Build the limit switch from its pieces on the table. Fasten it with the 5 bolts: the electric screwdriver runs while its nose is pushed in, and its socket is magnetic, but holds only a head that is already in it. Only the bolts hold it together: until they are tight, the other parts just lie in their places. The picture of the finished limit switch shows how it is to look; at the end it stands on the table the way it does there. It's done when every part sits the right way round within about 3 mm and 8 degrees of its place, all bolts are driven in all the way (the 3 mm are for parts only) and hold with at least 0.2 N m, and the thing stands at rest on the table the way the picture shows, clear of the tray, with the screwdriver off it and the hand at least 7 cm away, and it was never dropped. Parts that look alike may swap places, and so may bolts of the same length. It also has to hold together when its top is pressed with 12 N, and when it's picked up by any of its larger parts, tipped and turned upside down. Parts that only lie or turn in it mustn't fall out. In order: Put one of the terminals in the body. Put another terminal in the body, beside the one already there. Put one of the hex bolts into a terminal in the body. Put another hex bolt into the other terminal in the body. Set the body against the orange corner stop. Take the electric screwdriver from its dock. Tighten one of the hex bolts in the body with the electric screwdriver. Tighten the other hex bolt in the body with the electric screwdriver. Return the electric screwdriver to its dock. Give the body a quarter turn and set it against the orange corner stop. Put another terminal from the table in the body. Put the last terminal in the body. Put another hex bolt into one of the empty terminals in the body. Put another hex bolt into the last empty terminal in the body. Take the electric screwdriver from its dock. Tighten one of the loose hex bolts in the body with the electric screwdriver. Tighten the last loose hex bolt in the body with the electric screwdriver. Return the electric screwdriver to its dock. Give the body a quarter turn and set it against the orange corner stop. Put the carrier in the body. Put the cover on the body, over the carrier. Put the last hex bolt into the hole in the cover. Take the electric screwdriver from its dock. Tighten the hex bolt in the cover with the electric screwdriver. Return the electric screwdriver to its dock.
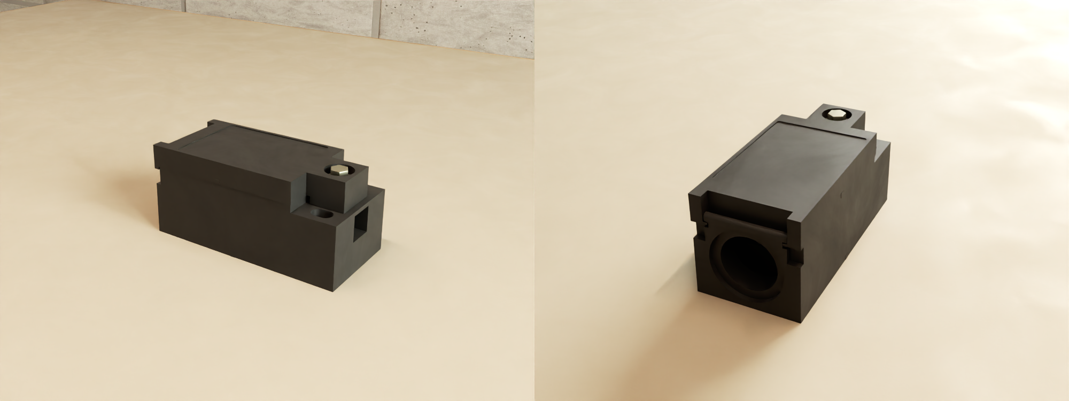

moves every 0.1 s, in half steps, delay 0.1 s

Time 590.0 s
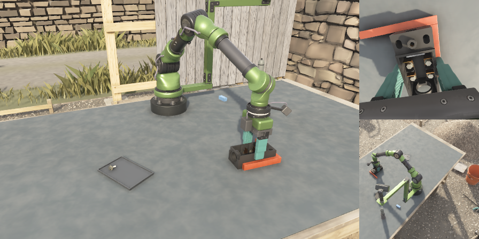C525 R556617433499600500531500405067e511523485

hold
hold
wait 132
R500486500
R501470502
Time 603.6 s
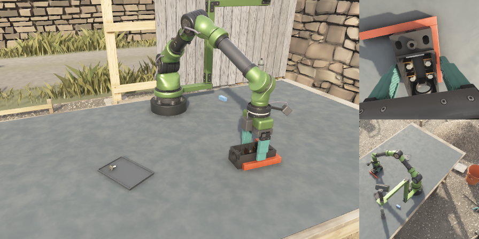C525 R556617433499600500531500405076e512523485

R503454503
R502446506500500500478
R501438526
R498434554500498500500
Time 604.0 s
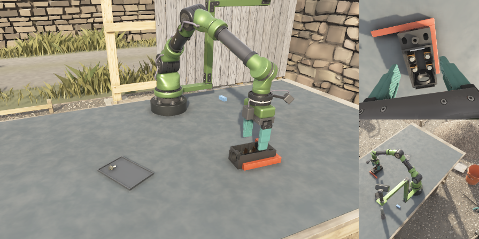C525 R557606434500600500531500405076e511520488

R497442581498486501500
R499458595498470504500
R503470600499450508500
R504478598497432513500
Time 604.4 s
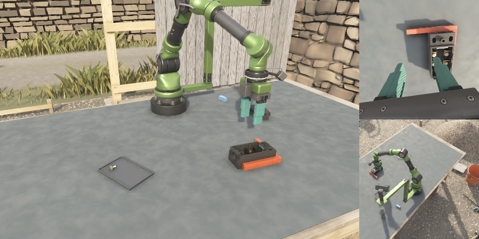C525 R556595452498600498545499411054e507507500

R505484593499424514500
R505490587500422516500e490480537
R505494584501422517500
R504496580501422517500
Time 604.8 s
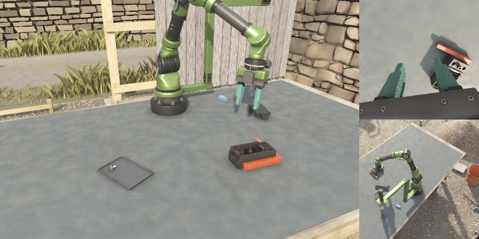C525 R557592471490599493586505449054e504501511

R506498579504424517500
R505500577507424520500
R503500576508424522500
R503500576510424521500
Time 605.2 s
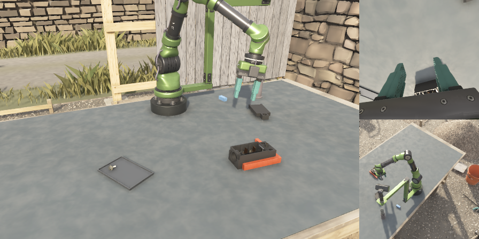C525 R558591488481597487598520505054e504498518

R499504577511424522500
R496506579512426524500
R497504578515426524500
R498504575516426526500
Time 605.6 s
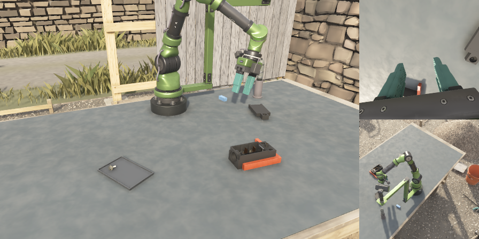C525 R558592505473595482575532558054e506498521

R497504578518428527500e523508496
R496506582518428527500
R493510585520430527500
R490512587522430529500
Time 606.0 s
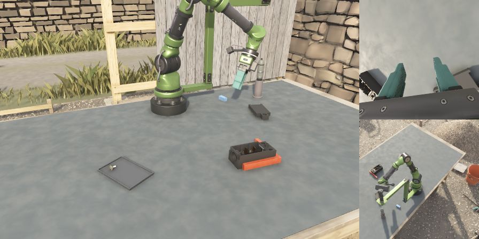C525 R557593523466591477526533591054e511499522

R491516591523430530500
R490522594523432530500
R490530597523438530500
R489534598523444528500
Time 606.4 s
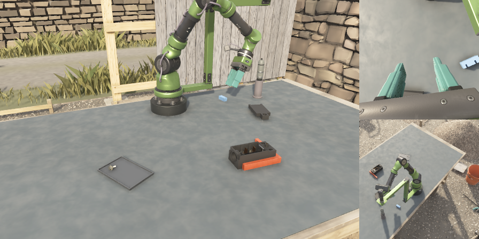C525 R555597543458587472471516594054e522504523

R489540596518458521500e572550518
R492546590512476511500
R494554570505490503500
R494558549
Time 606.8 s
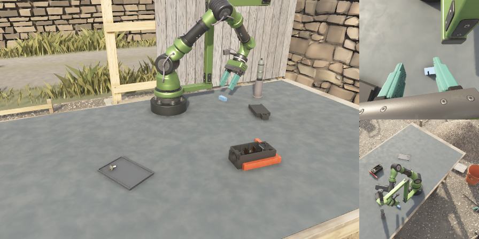C525 R553606563455584470445501584054e538514527

R498550528500502500500
R502538512
R501524502
R500510500
